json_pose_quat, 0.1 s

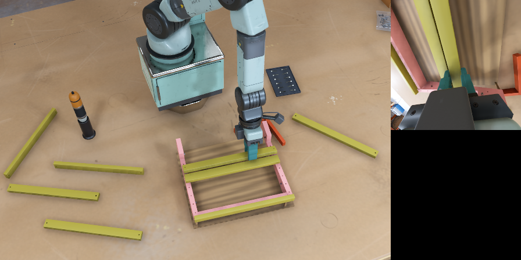R 389 102 75, 21 -3 -98, -97 12 -21, 26. Camera 1105 -281 1219, -60 17 -78, 33 94 -5
{"arm": {"position": [0.389, 0.102, 0.075], "rotation": [0.068, -0.658, 0.746, -0.079], "gripper": 0.026}}

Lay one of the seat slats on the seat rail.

{"arm": {"position": [0.389, 0.102, 0.073], "rotation": [0.067, -0.658, 0.745, -0.080], "gripper": 0.000}}
